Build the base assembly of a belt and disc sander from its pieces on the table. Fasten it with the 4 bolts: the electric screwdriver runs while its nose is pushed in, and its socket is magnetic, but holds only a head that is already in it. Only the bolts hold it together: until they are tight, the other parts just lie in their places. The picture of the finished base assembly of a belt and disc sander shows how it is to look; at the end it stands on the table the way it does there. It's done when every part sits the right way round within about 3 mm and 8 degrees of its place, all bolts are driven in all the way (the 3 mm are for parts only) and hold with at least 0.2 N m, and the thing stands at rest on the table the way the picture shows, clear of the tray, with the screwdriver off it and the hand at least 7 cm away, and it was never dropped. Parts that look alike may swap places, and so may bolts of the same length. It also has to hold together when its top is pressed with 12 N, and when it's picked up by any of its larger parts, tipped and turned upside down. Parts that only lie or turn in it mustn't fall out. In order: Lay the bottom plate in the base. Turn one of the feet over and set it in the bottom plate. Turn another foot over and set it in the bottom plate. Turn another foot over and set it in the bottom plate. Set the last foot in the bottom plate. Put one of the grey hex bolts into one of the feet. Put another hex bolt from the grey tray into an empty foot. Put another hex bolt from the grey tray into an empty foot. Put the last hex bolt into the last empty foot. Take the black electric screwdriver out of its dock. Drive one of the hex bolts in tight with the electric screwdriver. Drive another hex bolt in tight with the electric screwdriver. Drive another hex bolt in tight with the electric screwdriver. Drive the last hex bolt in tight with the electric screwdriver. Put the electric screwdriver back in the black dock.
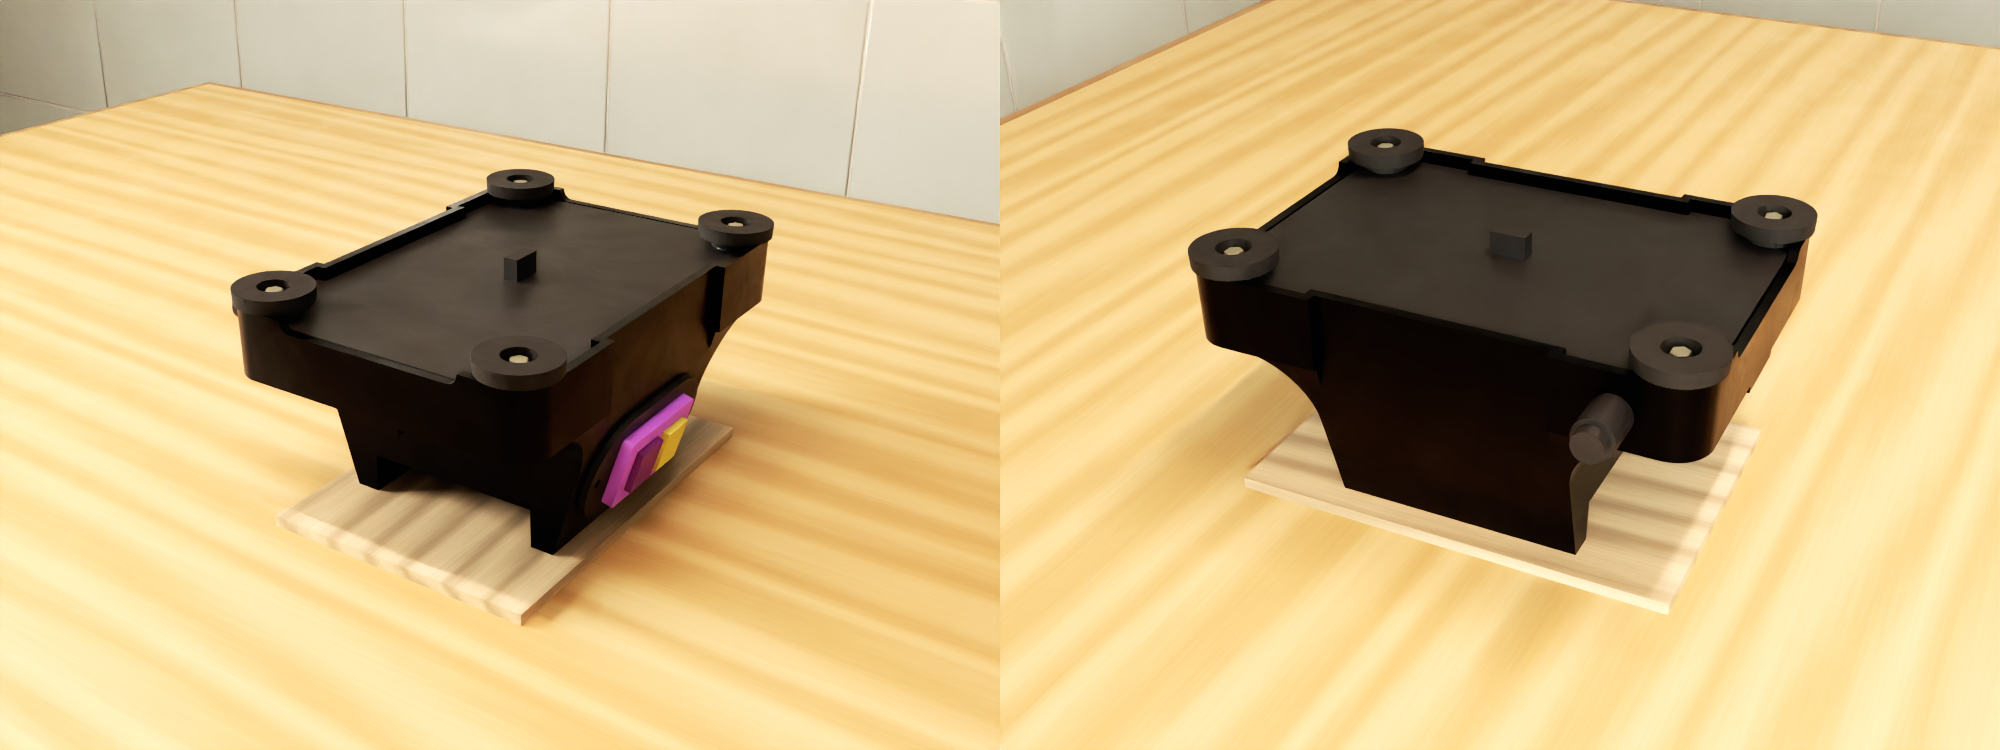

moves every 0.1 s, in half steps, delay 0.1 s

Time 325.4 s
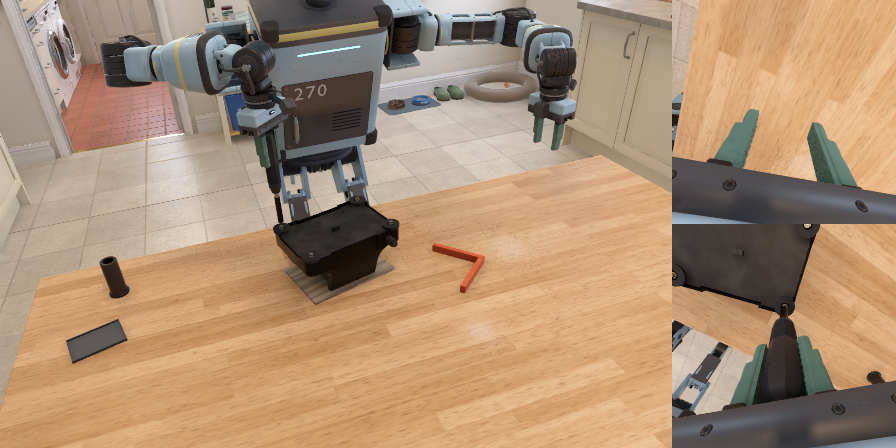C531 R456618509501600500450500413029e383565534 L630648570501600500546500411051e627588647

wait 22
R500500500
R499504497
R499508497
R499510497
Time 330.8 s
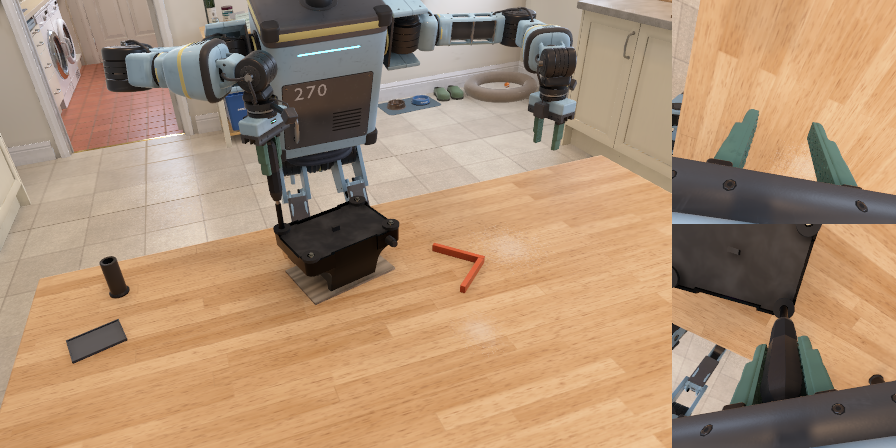C531 R457623509500600500450500413029e383568533 L630648570501600500546500411051e627588647

hold
hold
hold
R500510500
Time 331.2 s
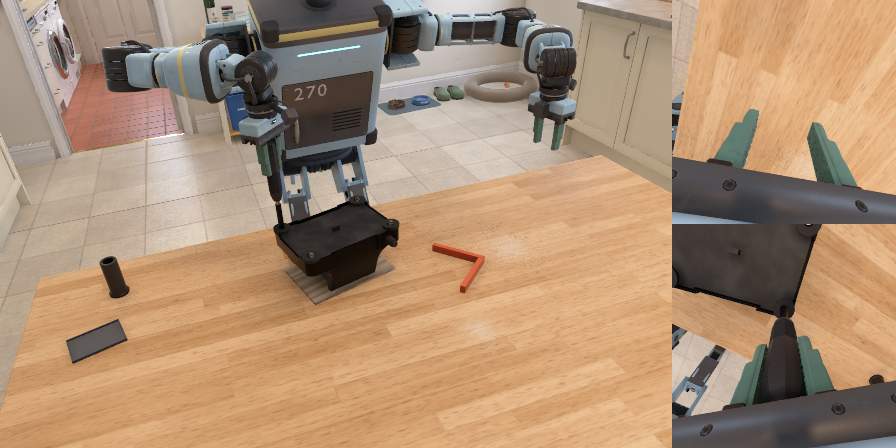C531 R457623509500600500450500413029e383568533 L630648570501600500546500411051e627588647

hold
hold
hold
R498510499
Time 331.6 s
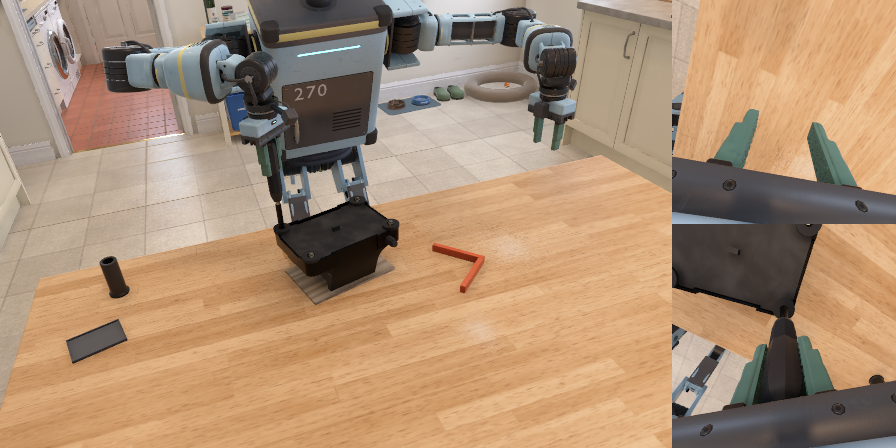C531 R457623509500600500450500413029e383568533 L630648570501600500546500411051e627588647

hold
hold
hold
hold
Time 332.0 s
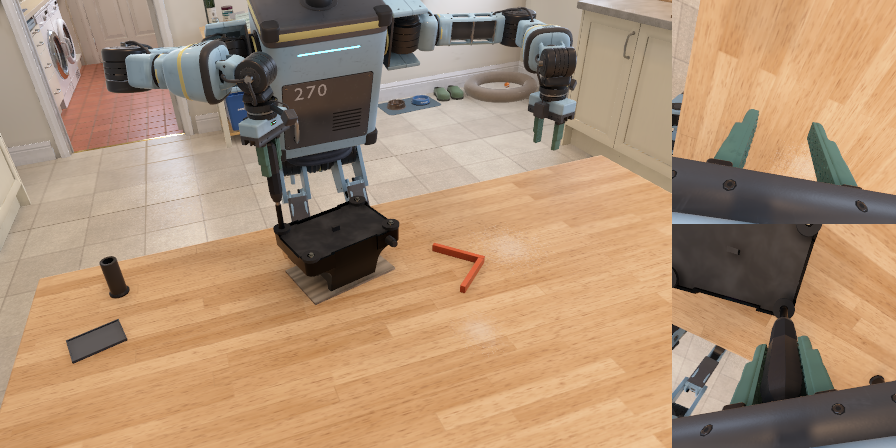C531 R456624509500600500450500413029e383568533 L630648571501600500546500411051e627588647

R500510500
hold
hold
hold
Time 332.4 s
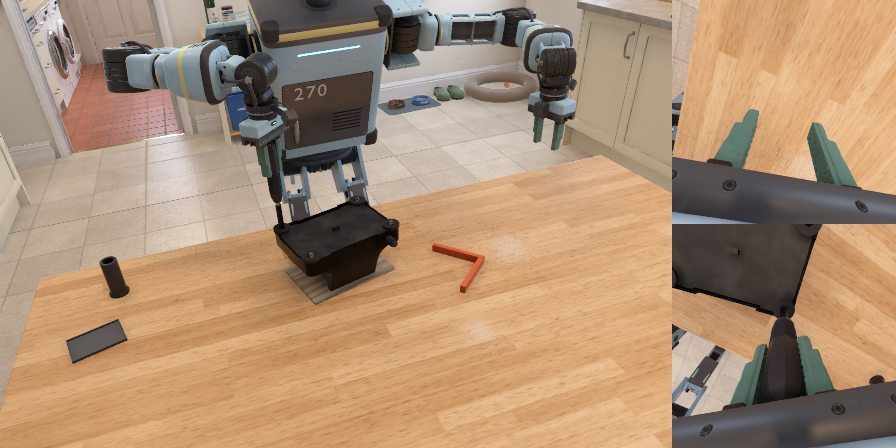C531 R457624509500600500450500413029e383568533 L630648571501600500546500411051e627588647

hold
R500510500
hold
hold
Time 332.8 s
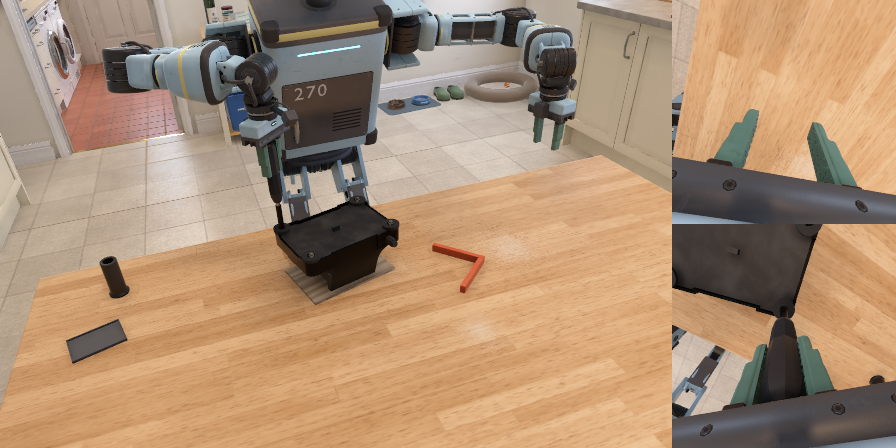C531 R457624509500600500450500413029e383568533 L630648570501600500546500411051e627588647

hold
R498510499
hold
hold
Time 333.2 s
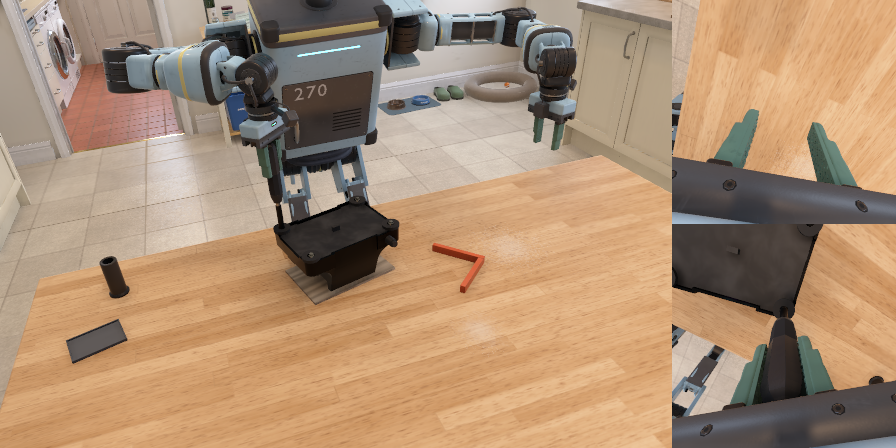C531 R457624509500600500451500413029e383568533 L630648571501600500546500411051e627588647

hold
hold
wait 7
Re520692479
hold
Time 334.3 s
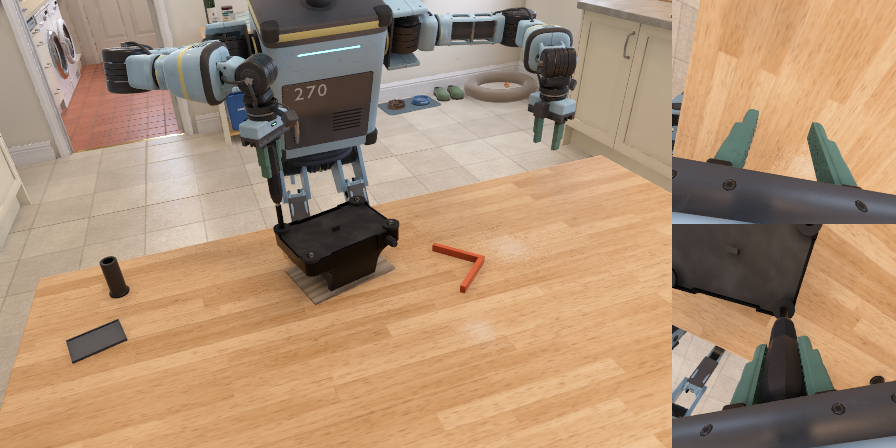C531 R457624509500600500450500413029e383568533 L630648571501600500546500411051e627588647

hold
hold
hold
R498510499
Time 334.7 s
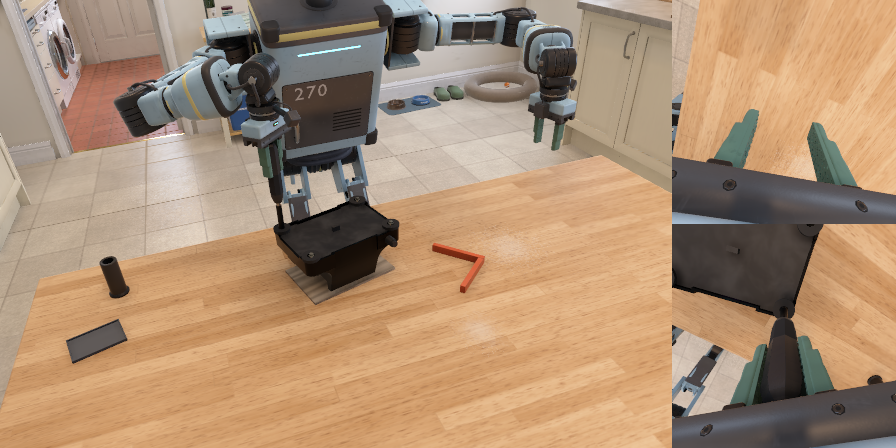C531 R457624509500600500450500413029e386591530 L630648570501600500546500411051e627588647

hold
hold
hold
hold
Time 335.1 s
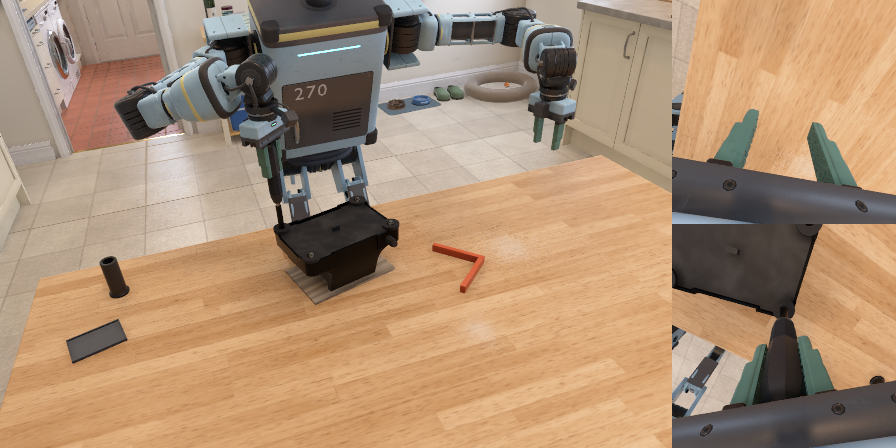C531 R457624509500600500450500413029e386592530 L630648571501600500546500411051e627588647

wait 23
R498500499
R500484500e496476499
R509470505500494500500e501454496
R525454515500484500500e513442492
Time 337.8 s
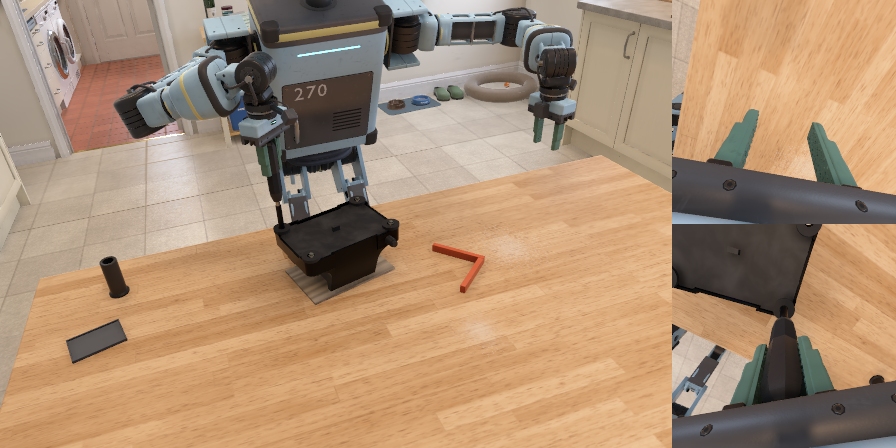C531 R457623509500600500450500413029e386590530 L630648570501600500546500411051e627589647

R549454529500474500500e534442486
R571474539502468501500
R586486546501464498500e567474476
R588494551503464499500e570468479
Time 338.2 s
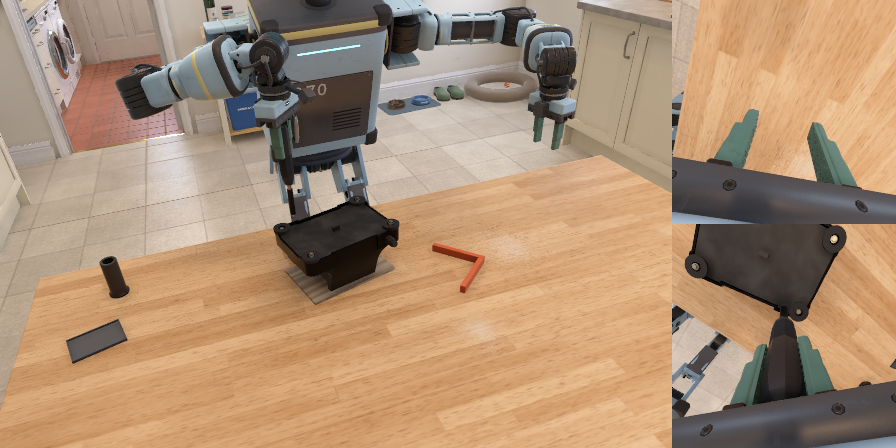C531 R466615514500600500466500406029e393580527 L630647570501600500546500411051e627588647

R590490553501464498500
R592494554501464498500e584482484
R588502553501464498500
R582502546500466500500
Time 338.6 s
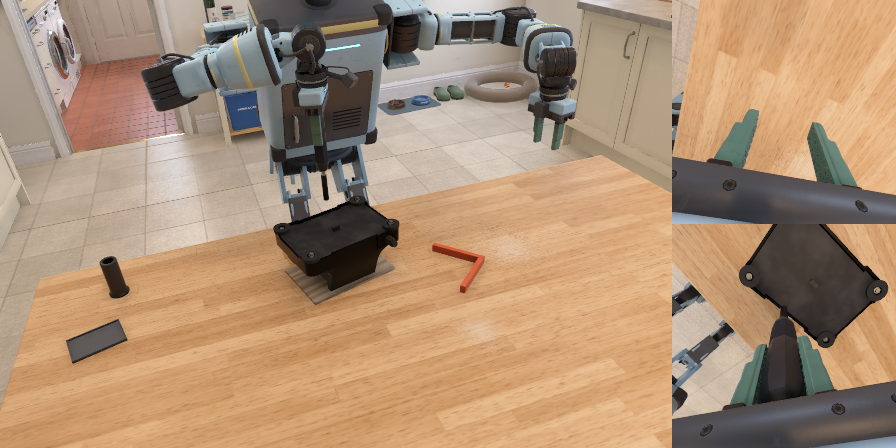C531 R486614525501600502492502400029e410575523 L630648570501600500546500411051e627588647

R570504538501472498500
R554510533501478498500
R533514522501484498500
R514520509
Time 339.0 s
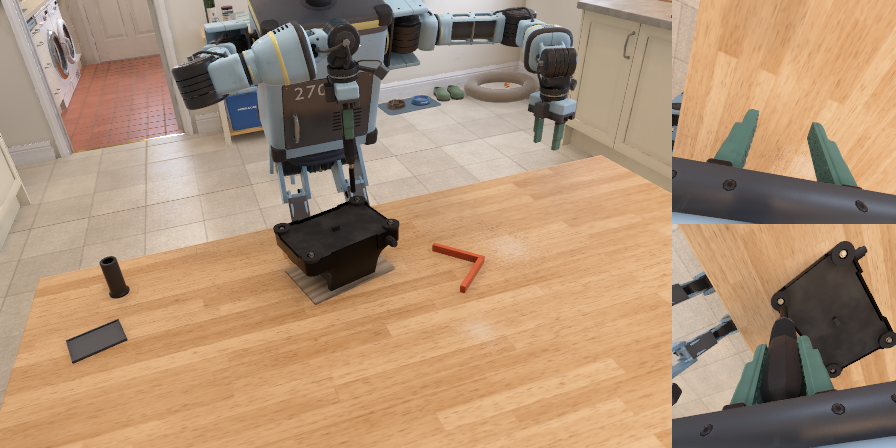C531 R501616534501600502514502401029e425575522 L630648570501600500546500411051e627588647

R504516501
R500508500
hold
hold
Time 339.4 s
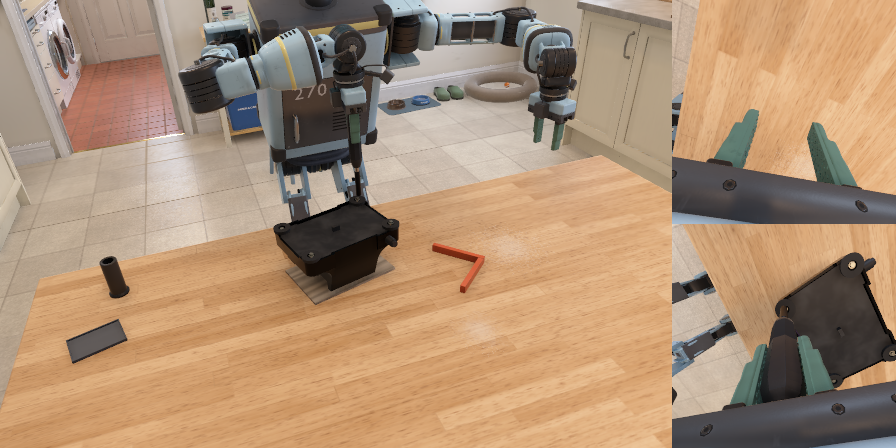C531 R503619535501600502517502402029e427577522 L630648570501600500546500411051e627588647

hold
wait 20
R498496499
R497496497
R495496496
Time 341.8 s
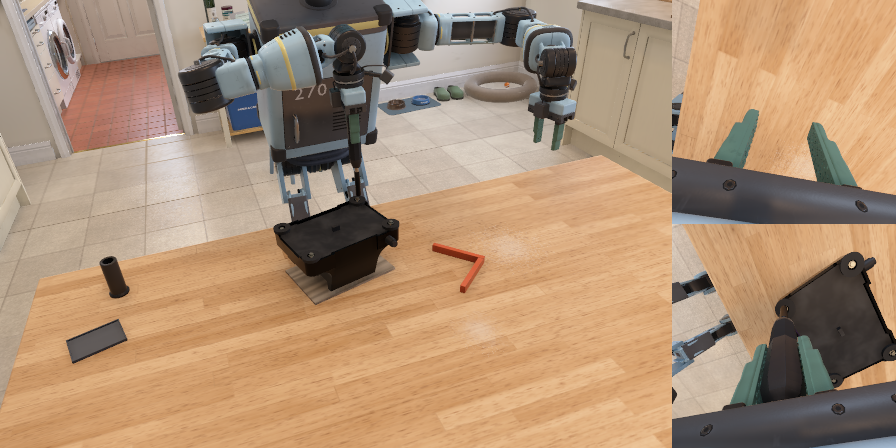C531 R502619535501600502517502402029e427577522 L630648570501600500546500411051e627588647

hold
hold
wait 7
R500500500
R500504500
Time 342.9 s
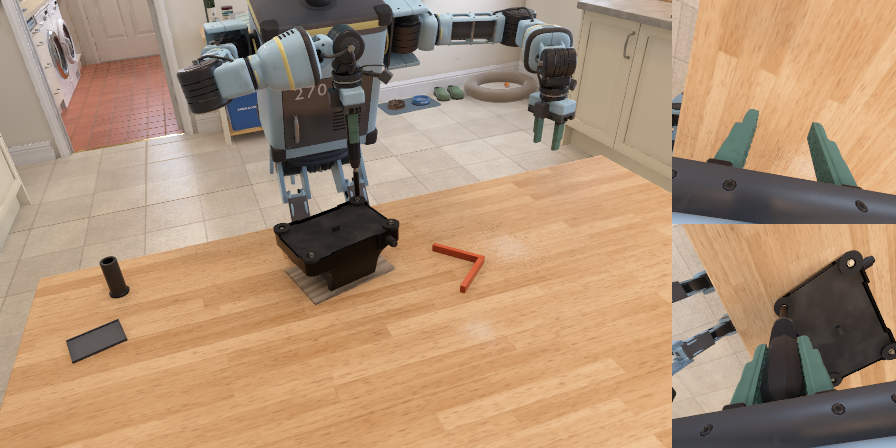C531 R502619535501600502517502402029e426577522 L630648570501600500546500411051e627588647

R498508499
R498510499
R500510500
R501510503
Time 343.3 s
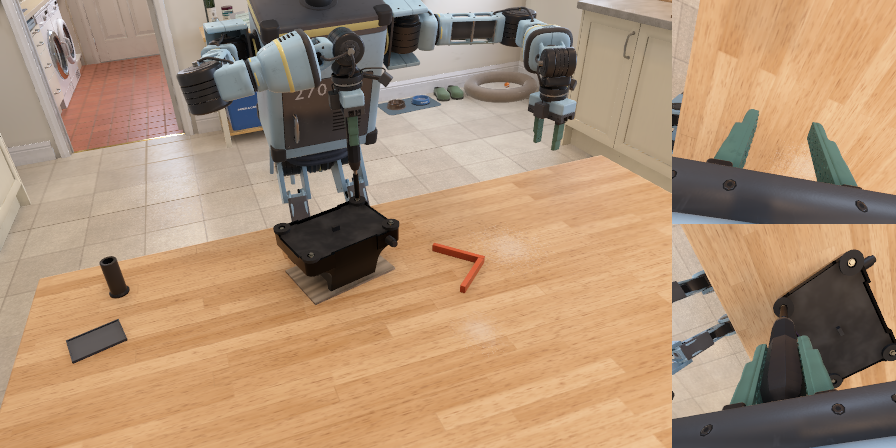C531 R502620535501600502517502402029e426578522 L630648570501600500546500411051e627588647

R500512500
R500510500
hold
R500508500
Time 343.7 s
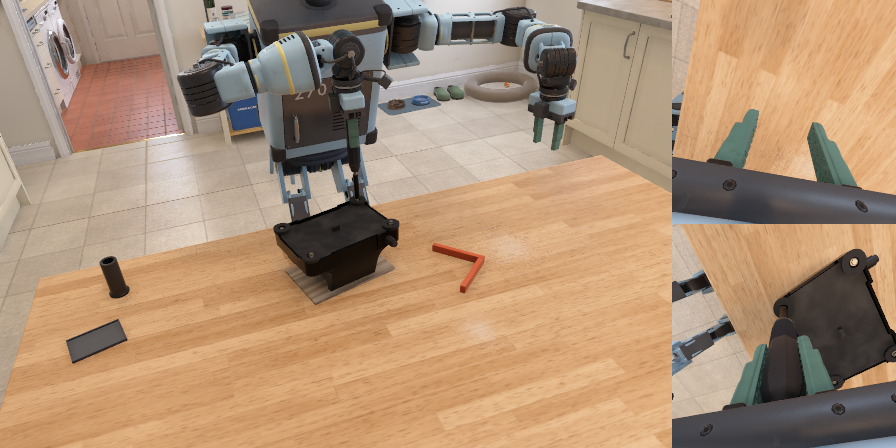C531 R502621535501600502517502402029e426579522 L630648570501600500546500411051e627588647

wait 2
R501508498
hold
R501510498
hold
R500508500
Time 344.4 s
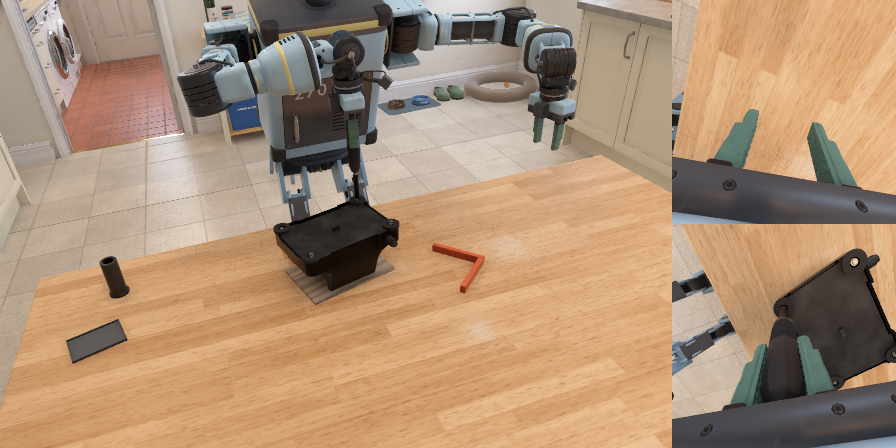C531 R502622535501600503517502402029e426579522 L630648570501600500546500411051e627588647

hold
hold
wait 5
R501502498
R501492498
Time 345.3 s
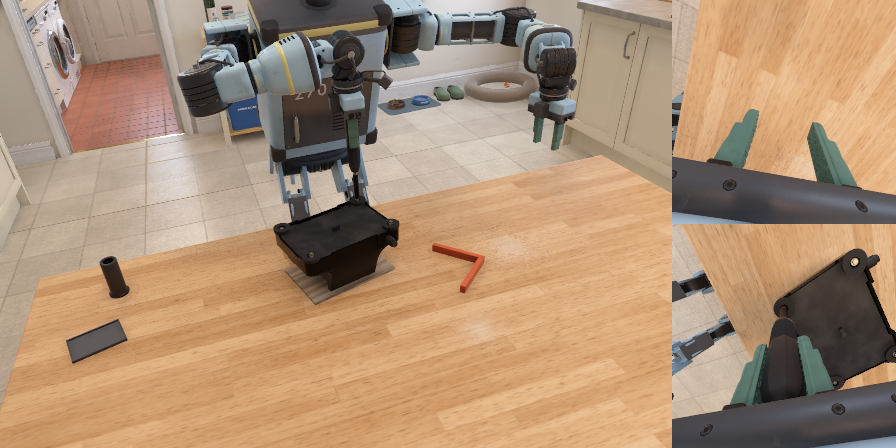C531 R502622535501600503517502402029e426579522 L630648570501600500546500411051e627588647

R503482499
R502474501
R499470502
R499478502
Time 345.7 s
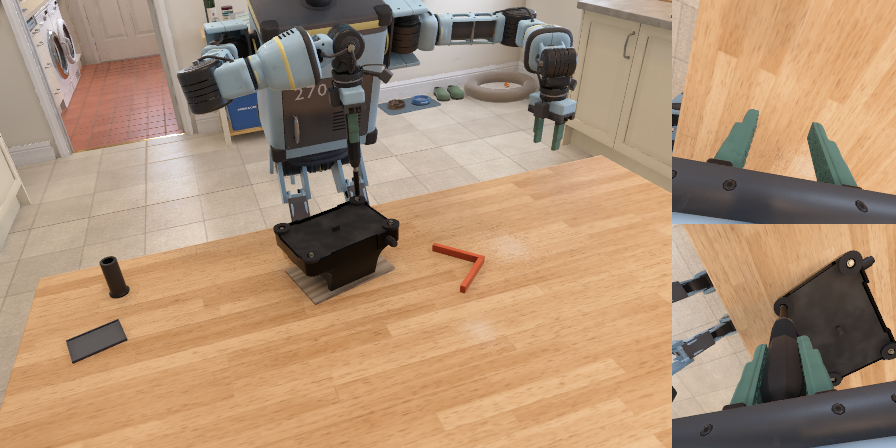C531 R502617535501600502517502402029e426577522 L630648570501600500546500411051e627588647

R500488500
hold
hold
hold
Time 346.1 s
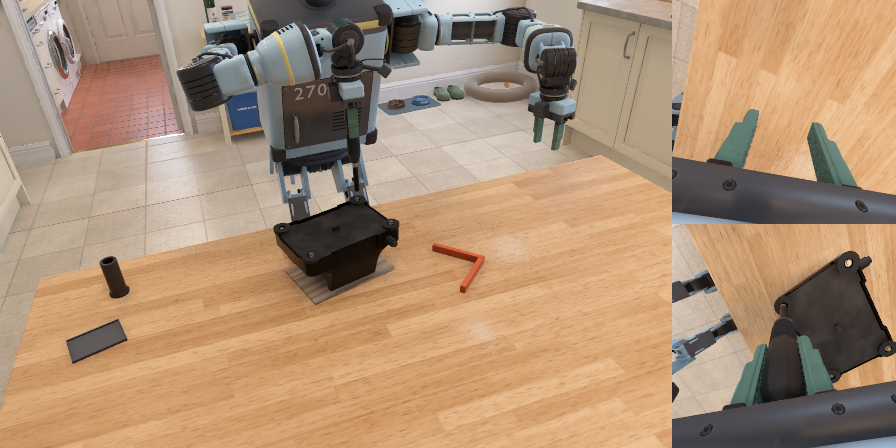C531 R502615535501600502517502402029e426576522 L630648570501600500546500411051e627588647

hold
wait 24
R500500500
R499506502
R499512504
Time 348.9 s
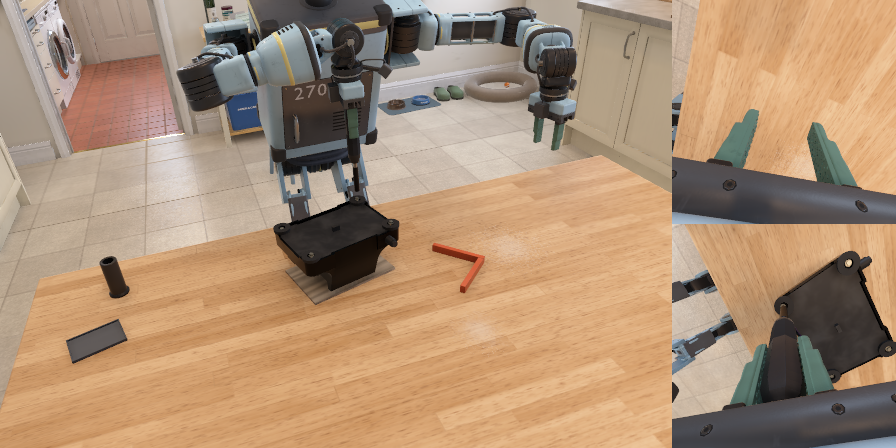C531 R502616535501600502517502402029e426576522 L630648570501600500546500411051e627588647

R499512504
R499510502
hold
hold
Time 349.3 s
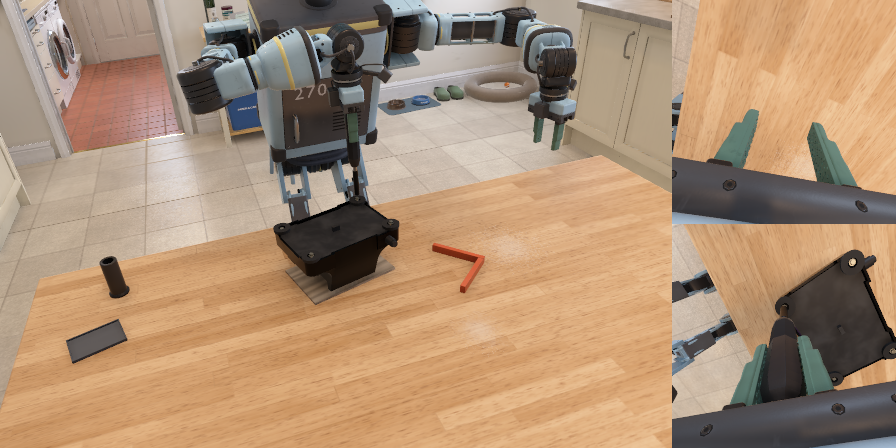C531 R502619536501600502517502402029e426577522 L630648570501600500546500411051e627588647

R500498500
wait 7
R500502500
R498508499
R498510499
R499510502
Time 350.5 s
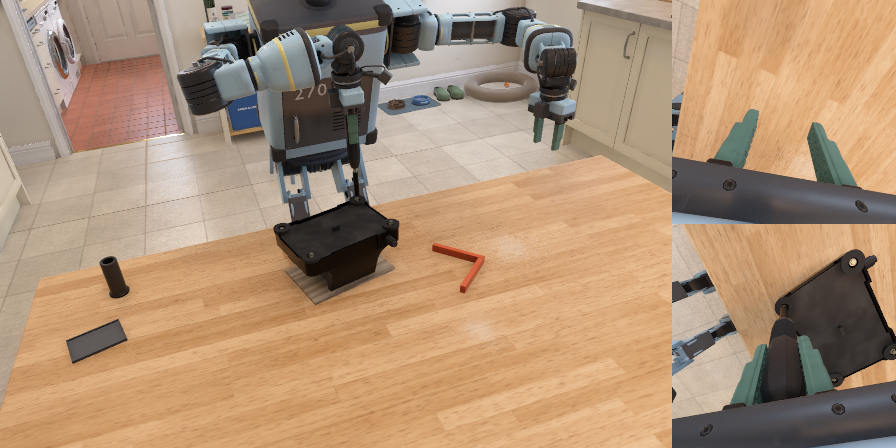C531 R502620535501600502517502402029e426578522 L630648570501600500546500411051e627588647

R499510502
R500510500
R500512500
R500508500
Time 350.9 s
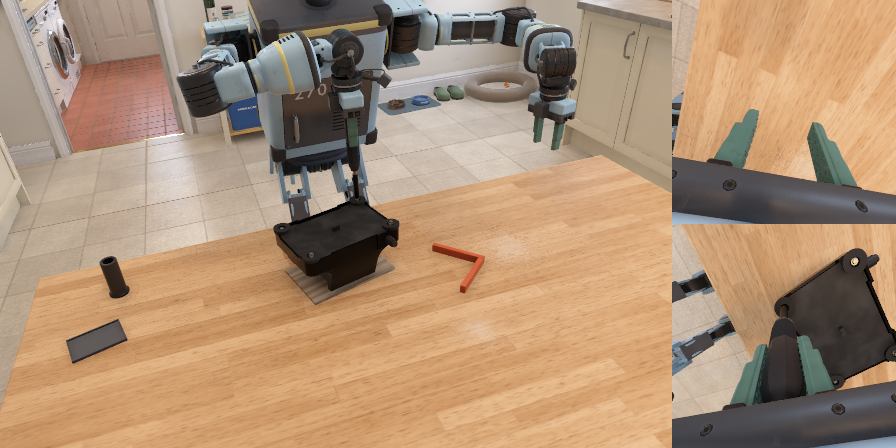C531 R501621536501600502517502402029e426579522 L630648570501600500546500411051e627588647

hold
hold
R500508500
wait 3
R500508500
R501508498
hold
R503508497
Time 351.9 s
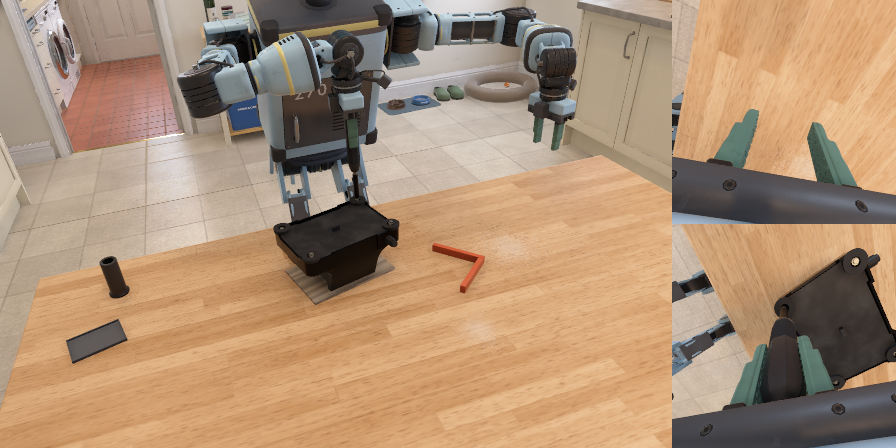C531 R502622535501600502517502402029e426579522 L630648570501600500546500411051e627588647

hold
hold
hold
hold
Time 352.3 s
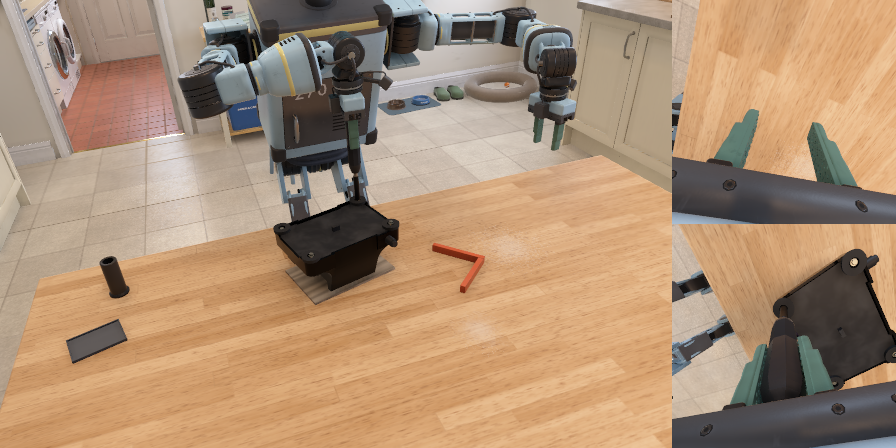C531 R502622535501600502517502402029e426580522 L630648570501600500546500411051e627588647

hold
R500506500
R500508500
hold
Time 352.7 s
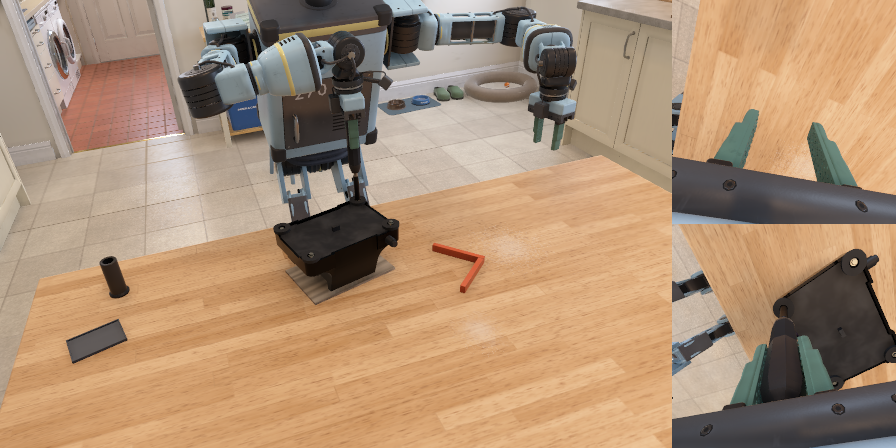C531 R502622535501600502517502402029e426580522 L630648570501600500546500411051e627588647

R500508500
hold
R500508500
hold
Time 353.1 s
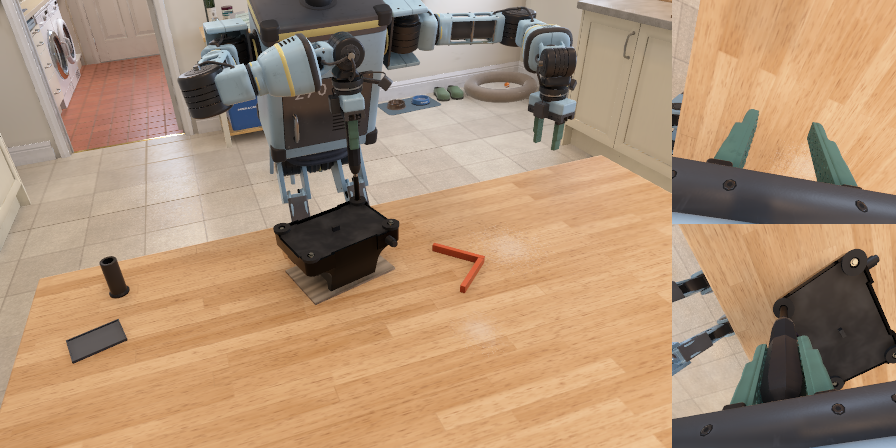C531 R502623535501600502517502402029e426580522 L630648570501600500546500411051e627588647

R500508500
R500510500
hold
hold
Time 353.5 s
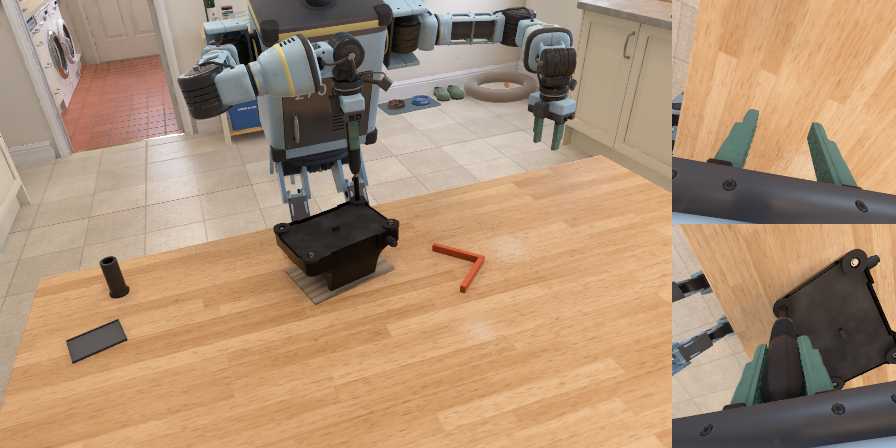C531 R502623535501600502517502402029e426580522 L630648570501600500546500411051e627588647

hold
R500508500
hold
R500510500
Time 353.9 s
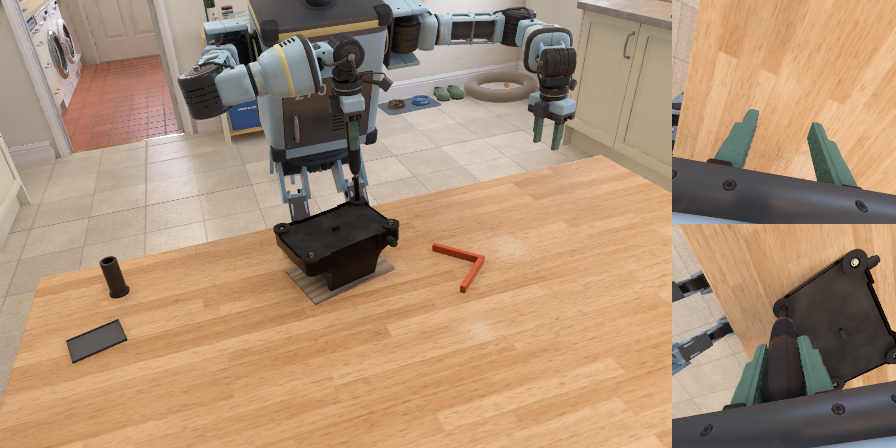C531 R502623535501600502517502402029e426580522 L630648570501600500546500411051e627588647

hold
hold
hold
hold
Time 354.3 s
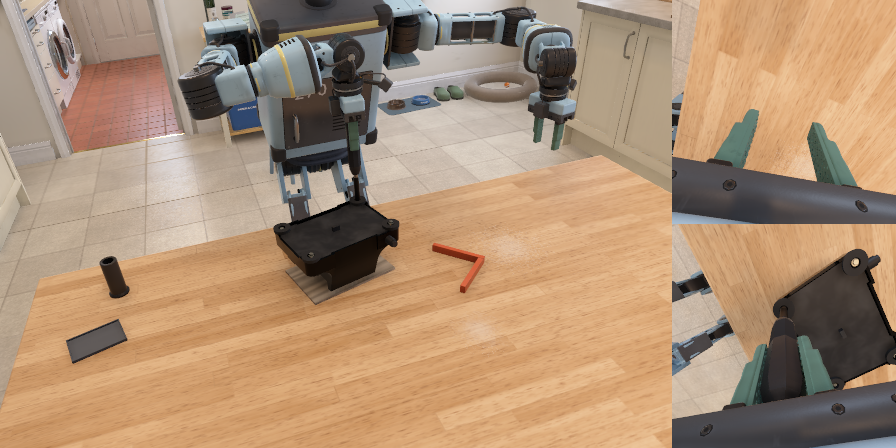C531 R502623535501600502517502402029e426580522 L630648570501600500546500411051e627588647

R500510500
hold
hold
hold
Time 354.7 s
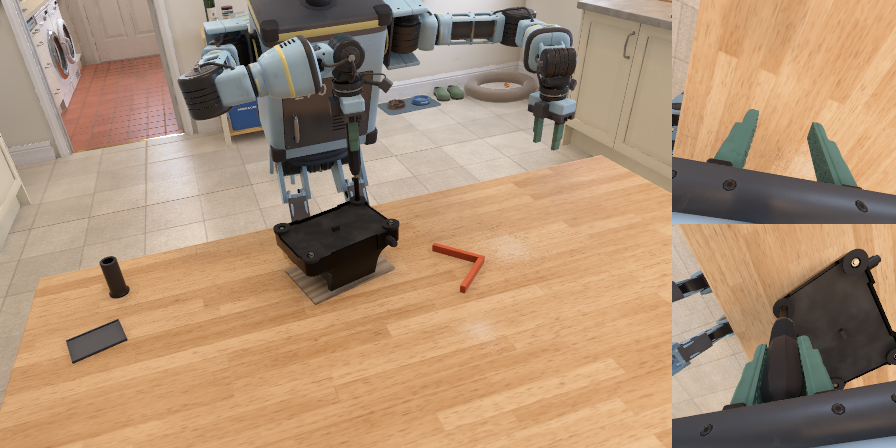C531 R502624535501600502517502402029e426580522 L630648570501600500546500411051e627588647

hold
hold
hold
R500510500
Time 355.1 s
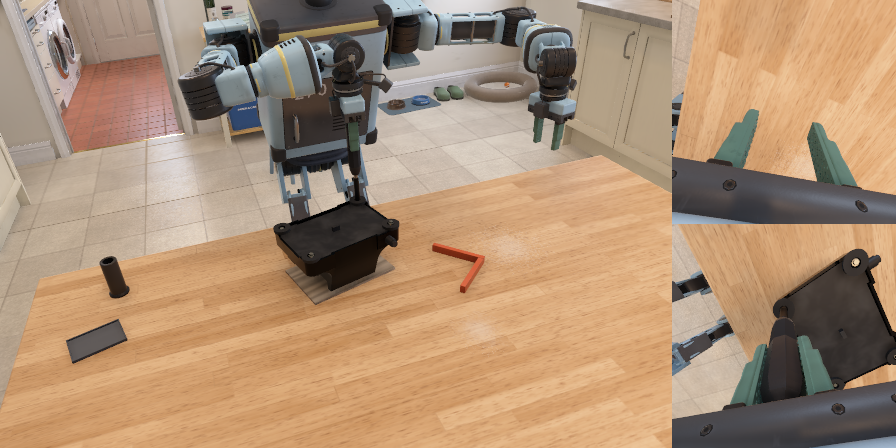C531 R502624535501600502517502402029e426581522 L630648570501600500546500411051e627588647

hold
hold
hold
hold
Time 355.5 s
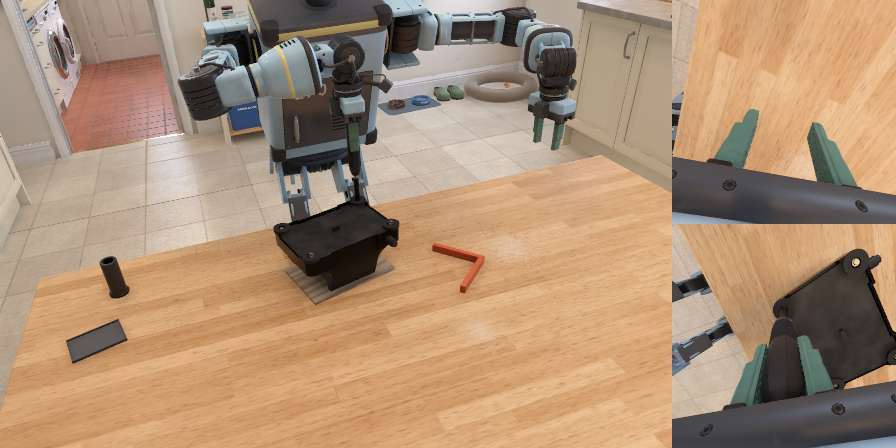C531 R502624535501600502517502402029e426581522 L630648570501600500546500411051e627588647

hold
R500510500
hold
hold
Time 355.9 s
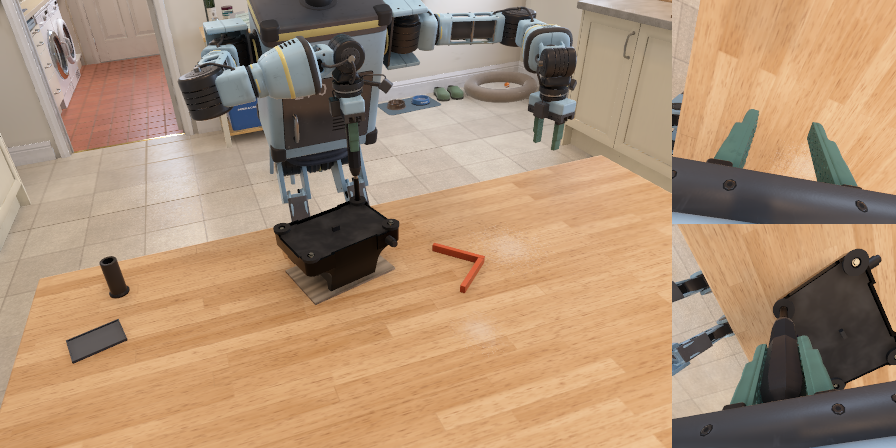C531 R502624535501600502517502402029e426581522 L630648570501600500546500411051e627588647

hold
hold
hold
hold
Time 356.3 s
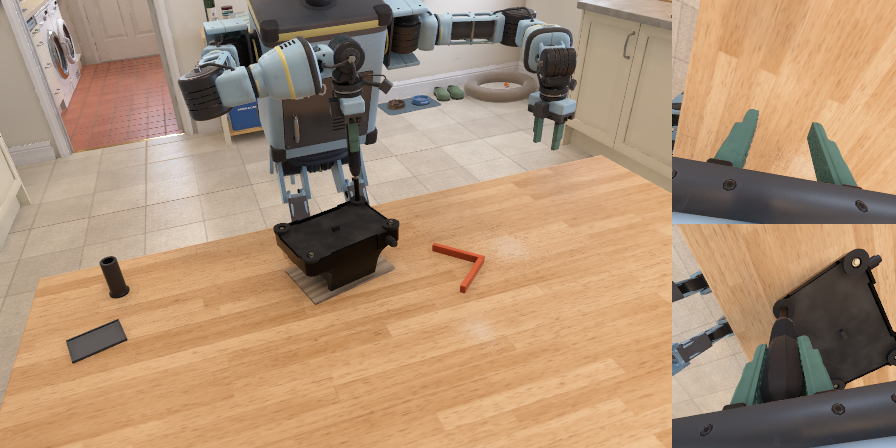C531 R502624535501600502518502402029e426581522 L630648570501600500546500411051e627588647

R500508500
Re529624508
hold
hold
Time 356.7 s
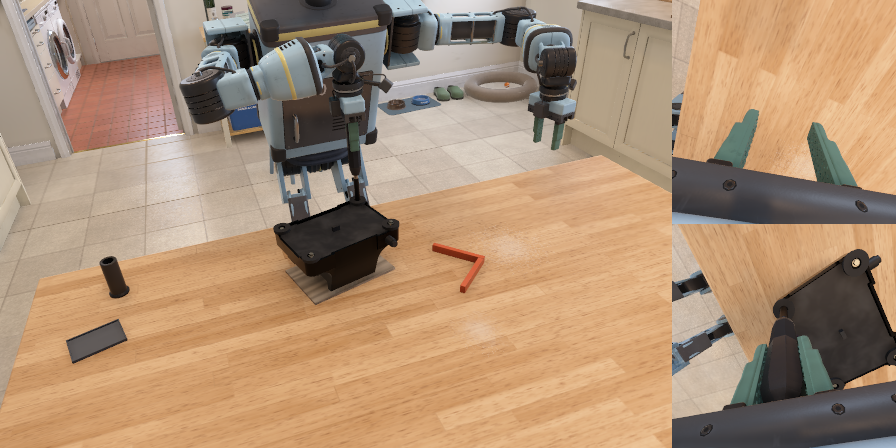C531 R502624535501600501518501402029e428588522 L630648571501600500546500411051e627588647

hold
hold
hold
hold
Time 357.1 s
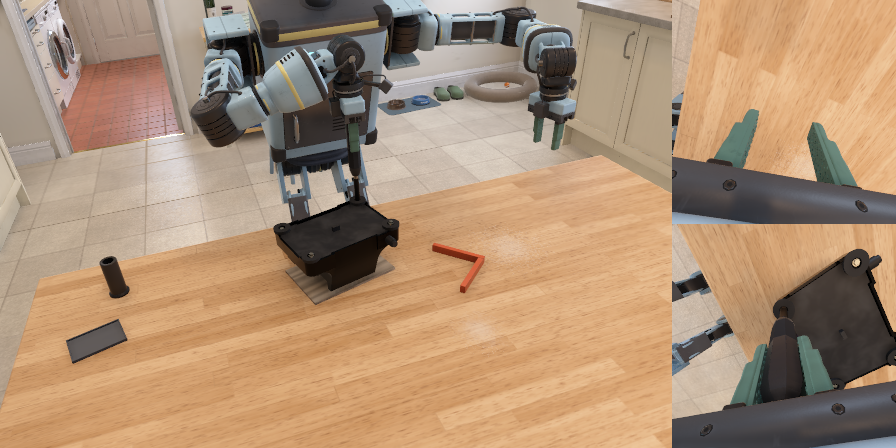C531 R502624535501600502518501402029e430596522 L630648570501600500546500411051e627588647

hold
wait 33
R500506500
R500496500e496486499
R501484498e493462496
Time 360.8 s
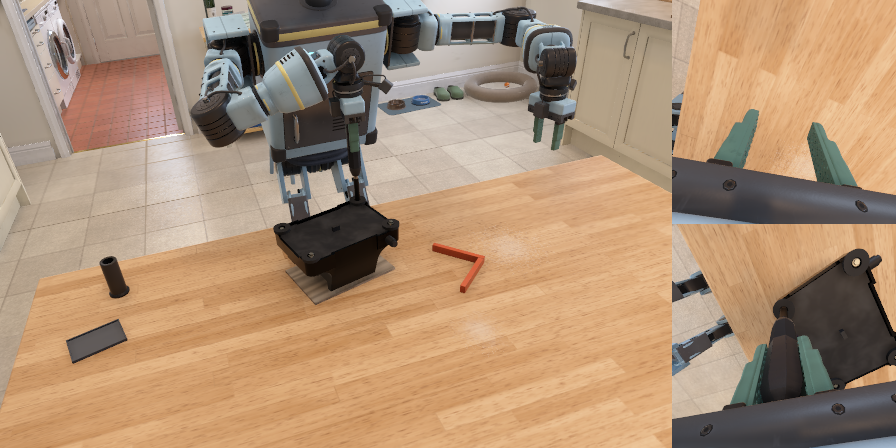C531 R502624535501600502517502402029e430596522 L630648570501600500546500411051e627588647

R503468491500514500500e493440496
R511452480500532500500e499422497
R526456460499550502500e510412501
R541474440499564502500e525428506
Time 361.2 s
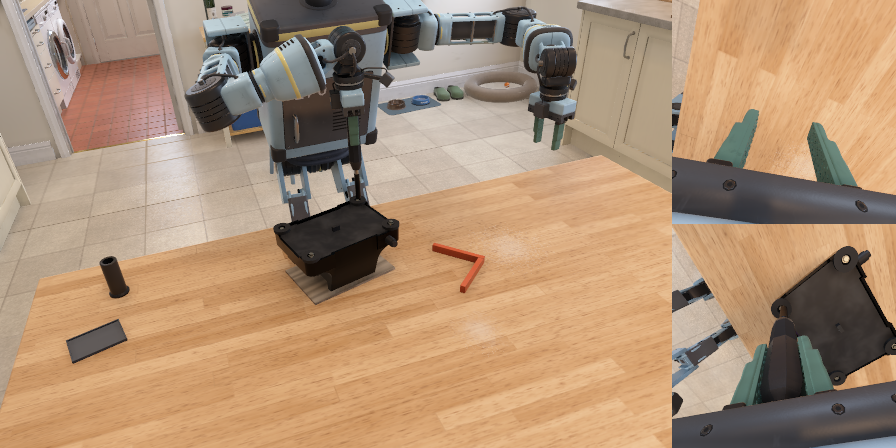C531 R503618533501600502506502400029e429584522 L630648570501600500546500411051e627588647

R548486425497572501500
R549494424498574499500
R543502428500568500500e548492508
R541498436497560501500
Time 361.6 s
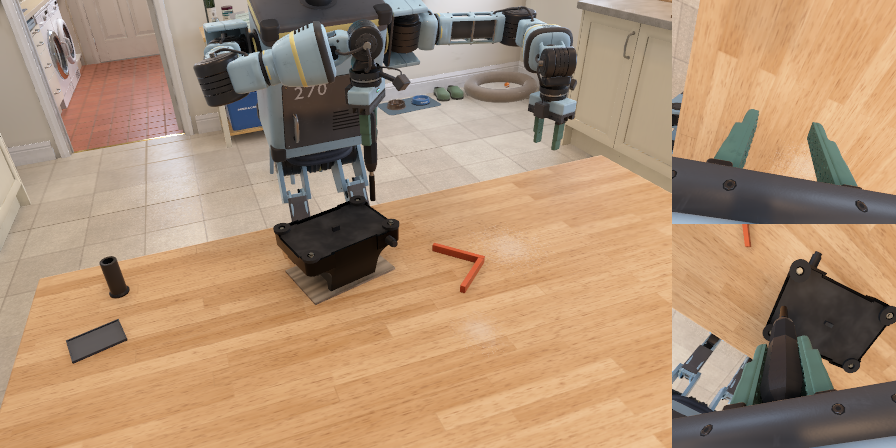C531 R512615519501600502457502410029e437574523 L630648570501600500546500411051e627588647

R534502450497550501500
R527510465498540499500
R515520480498524499500
R507520492
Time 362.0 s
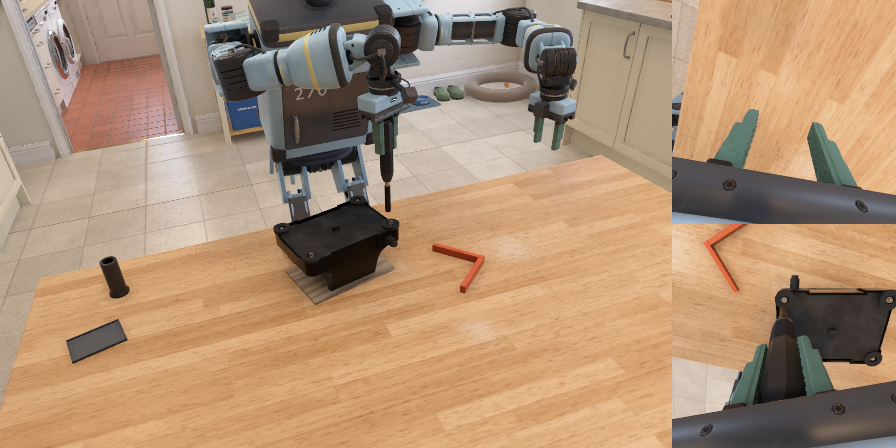C531 R520616507500600501426501433029e446573525 L630648570501600500546500411051e627588647

R500512500
R499502502
hold
hold
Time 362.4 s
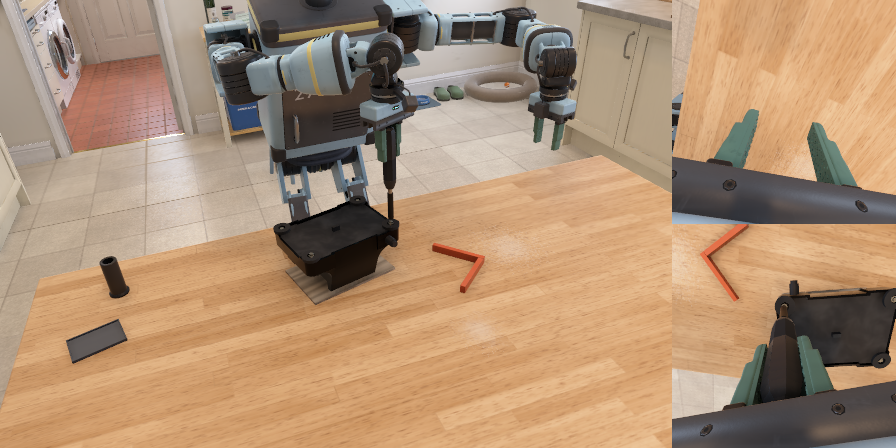C531 R521619506500600500423500436029e446575525 L630648570501600500546500411051e627588647

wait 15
R499504497
R499508496
R499510497
R500510500
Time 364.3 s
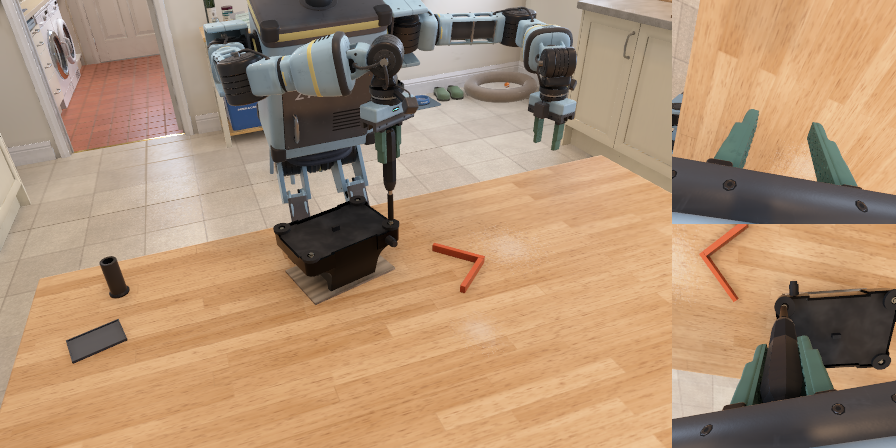C531 R521620506500600500424500436029e446576525 L630648570501600500546500411051e627588647

R500510500
R498512499
hold
R501508498
